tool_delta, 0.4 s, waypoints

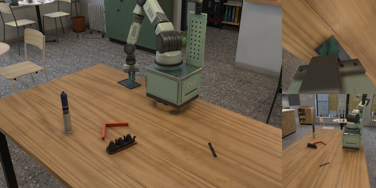R -71 843 1866, 5 98 -20, -98 0 -21, 12. Camera 883, -1 45 89, 100 1 0

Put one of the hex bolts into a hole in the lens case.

R491501510498549503500
